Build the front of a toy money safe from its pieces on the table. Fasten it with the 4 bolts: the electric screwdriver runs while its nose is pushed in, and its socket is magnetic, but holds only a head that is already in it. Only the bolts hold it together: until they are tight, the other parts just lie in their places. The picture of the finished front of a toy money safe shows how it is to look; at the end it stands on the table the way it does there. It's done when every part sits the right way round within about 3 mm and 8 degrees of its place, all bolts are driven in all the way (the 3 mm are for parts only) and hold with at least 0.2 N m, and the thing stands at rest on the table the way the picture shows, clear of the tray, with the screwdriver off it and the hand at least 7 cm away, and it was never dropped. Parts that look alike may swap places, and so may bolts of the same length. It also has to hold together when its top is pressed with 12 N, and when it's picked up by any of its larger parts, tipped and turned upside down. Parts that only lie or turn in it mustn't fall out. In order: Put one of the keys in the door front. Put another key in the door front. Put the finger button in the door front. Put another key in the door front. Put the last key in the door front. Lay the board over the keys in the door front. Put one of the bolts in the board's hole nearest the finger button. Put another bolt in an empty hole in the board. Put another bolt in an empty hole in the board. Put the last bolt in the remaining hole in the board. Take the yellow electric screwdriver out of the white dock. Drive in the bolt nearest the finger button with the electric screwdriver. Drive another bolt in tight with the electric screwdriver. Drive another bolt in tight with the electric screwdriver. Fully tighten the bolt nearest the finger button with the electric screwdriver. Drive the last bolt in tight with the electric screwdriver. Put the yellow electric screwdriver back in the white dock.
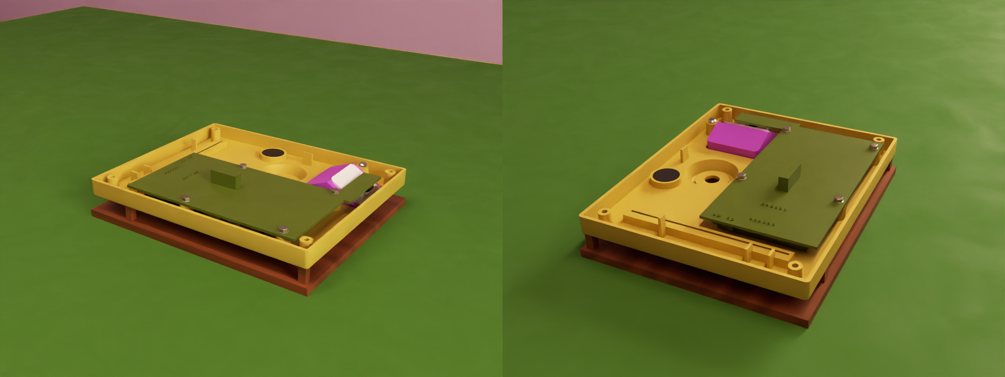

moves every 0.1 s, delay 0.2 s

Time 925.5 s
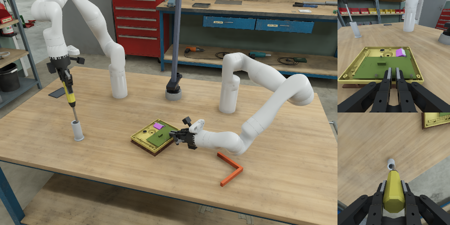C533 R391636501504600497561495421031e391535579 L503691491428531561565501576008e621620466

R547498506
R553500506499499499500
R553501506
R553503507500500499500
R551504506
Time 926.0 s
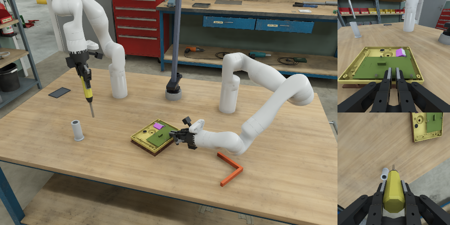C533 R413631503504600496561494421031e399533581 L503691492428531561565501576008e621620466

R551503506
R551501505499500499500
R553502506
R553503506
R553504506
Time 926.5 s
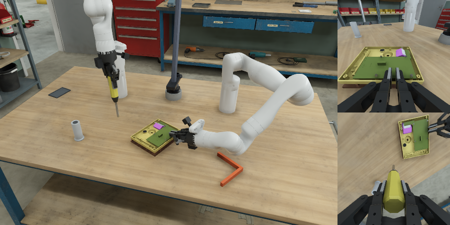C533 R441633506505600496561494421031e406532578 L503691492428531561565501576008e621620466

R552503505
R554502505499500498500
R554501505
R553503505
R550506505
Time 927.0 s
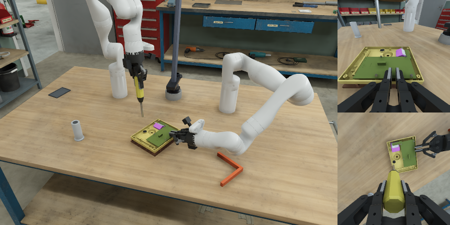C533 R469636509506600496561493421031e415534569 L503691491428531561565501576008e620620466

R541511506
R530514506
R519517505
R510519503
R503517500
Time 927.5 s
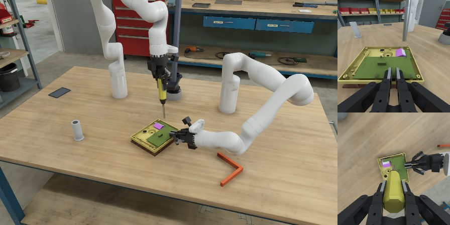C533 R493640512506600495561493421031e426538559 L503691491428531561565501576008e620620466

R499513499
R499507499
R498504500
hold
hold
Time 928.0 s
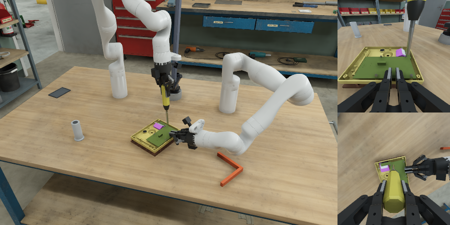C533 R495649512507600495561492421031e428540555 L503691491428531561565501576008e621620466

hold
hold
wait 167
R500499500501500501500
R500499500502500502500
R500499500503500503500
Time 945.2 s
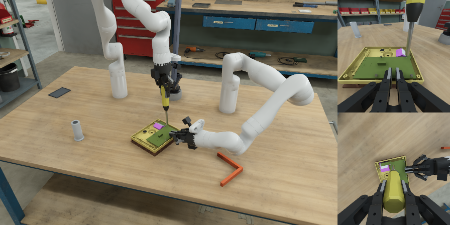C533 R495649512506600495561492421031e428540555 L503691491428531561565501576008e621620466

R500499501503500503500
R501499501503500502500
hold
hold
hold
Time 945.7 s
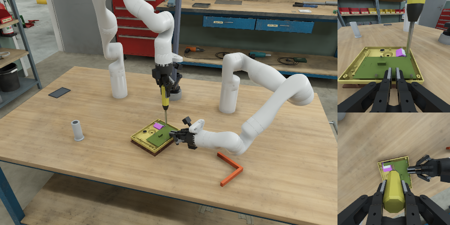C533 R495649513503600500561499421031e430542552 L503691492428531561565501576008e621620466

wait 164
R499499500
hold
R499501500
R499503500
R498506500
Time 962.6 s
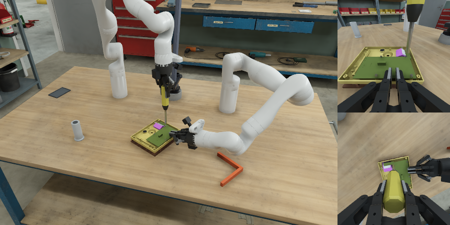C533 R495649513502600501561499421031e430543552 L503691491428531561565501576008e621620466

R499506500
R499506500
R500504500
R500502501
hold
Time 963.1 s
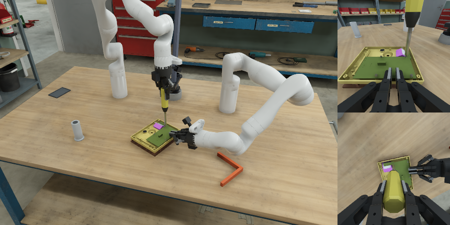C533 R494652513502600501561499421031e430543551 L503691491428531561565501576008e621620466

R500501501
hold
hold
R500501501
hold
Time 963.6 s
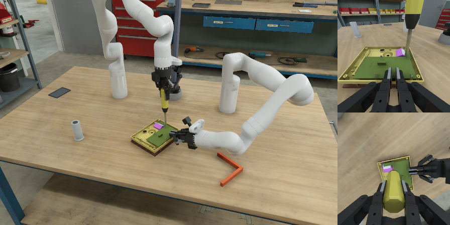C533 R495652513502600500561499421031e431543551 L503691491428531561565501576008e621620466

hold
hold
hold
hold
hold
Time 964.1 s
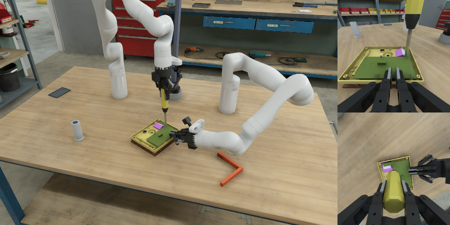C533 R495652513502600500561499421031e431543551 L503691491428531561565501576008e621620466

hold
hold
hold
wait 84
R500501500501499501500
R500501499501496501500
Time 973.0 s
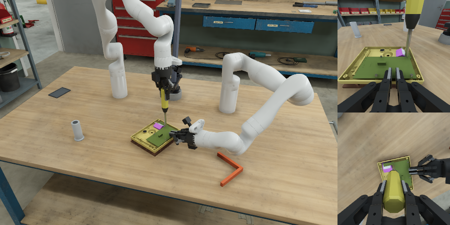C533 R495652513502600500561499421031e430543551 L503691491428531561565501576008e621620466

R500501499500492500500
R500501499500488500500
R500501499500485500500
R499501499500483500500
R499501499500482500500
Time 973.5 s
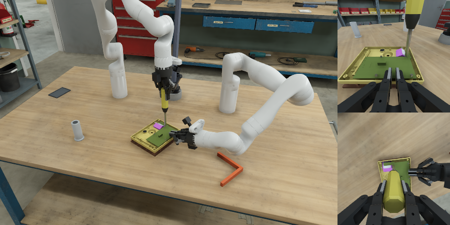C533 R495652513502600501569499428031e430544550 L503691491428531561565501576008e621620466

R499501499500482500500
R500501499500482500500
R500501499500487500500
hold
R500501500500504501500
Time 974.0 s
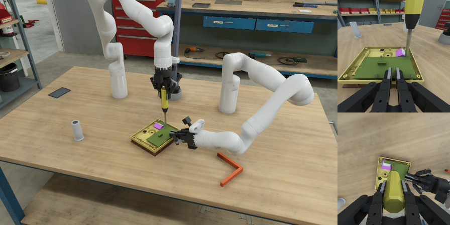C533 R494652513502600502589499454031e428546546 L503691491428531561565501576008e621620466

R500501500500512500500
R499500500500516500500
R500501500500518500500
R501501500500518501500
R500500500500518501500
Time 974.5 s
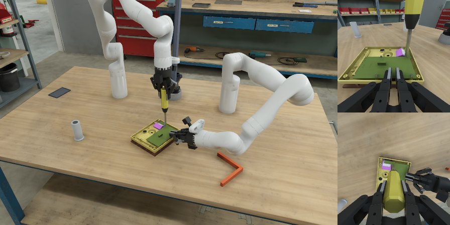C533 R494653513502600502584499445031e428545547 L503691491428531561565501576008e621620466

R500500500499518500500
R500501500499518500500
R500501500500518500500
R500501500500518500500
R500500500499518500500
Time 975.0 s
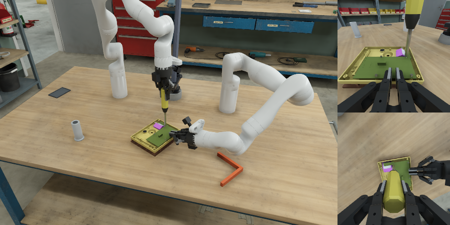C533 R495653513502600501561500421031e431543550 L503691491428531561565501576008e621620466

R501500501499518500500
R500501500500518500500
R501501500500518500500
R501501500500516500500
hold
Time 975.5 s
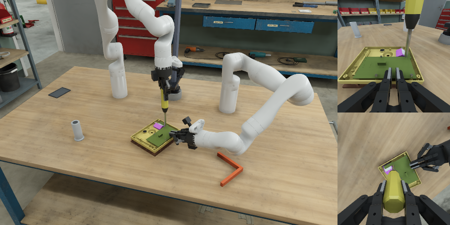C533 R495652513502600500531500405031e433542553 L503691491428531561565501576008e621620466

R500501500500499500500
R500500500500491499500
R500501500500485499500
R500501500500482500500
R500501500500482500500
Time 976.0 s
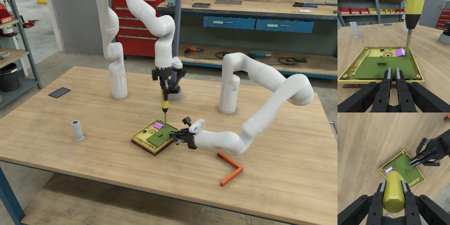C533 R495652512502600500522500403031e434542554 L503691492428531561565501576008e621620466

R499501499500482500500
R499501499500482500500
R500501500500485500500
R500501501500490500500
R500501501500495500500
